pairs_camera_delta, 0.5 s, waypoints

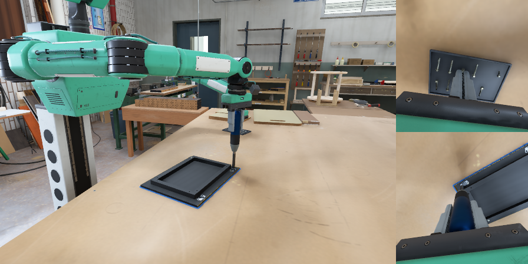R 137 -18 857, 0 96 27, -78 17 -60, 34. L 237 -15 1417, 0 96 27, -74 -18 64, 2. Base. Camera 391, 0 -96 -28

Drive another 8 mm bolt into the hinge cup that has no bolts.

R: position x=+0 y=+5 z=+1 rotation rx=+0.2 ry=+0.0 rz=+0.1 grip=-34 | L: position x=-4 y=-19 z=-10 rotation rx=-0.4 ry=+0.3 rz=+1.1 grip=-1 | base forward=+0 left=+0 turn_left=+0.0
